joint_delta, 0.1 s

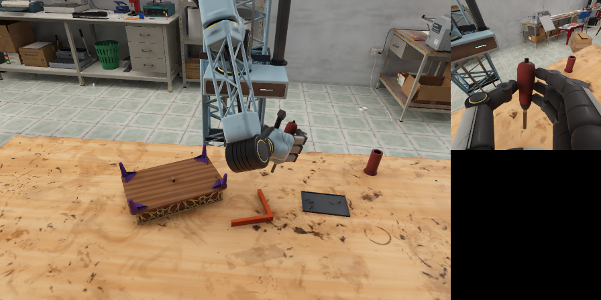R joints 8 52 19 95 24 96 -50, 535 196 209, -84 45 -31, 51 84 -18, 29, tips 0 -27 175, 30 25 177, 0 26 177, -30 24 178. Torso joints 482. Camera 1359 60 702, -83 -6 -56, -8 100 2

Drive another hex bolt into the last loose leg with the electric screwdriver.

R509528518479585461511484t500519493i500489497m500489496r500489496
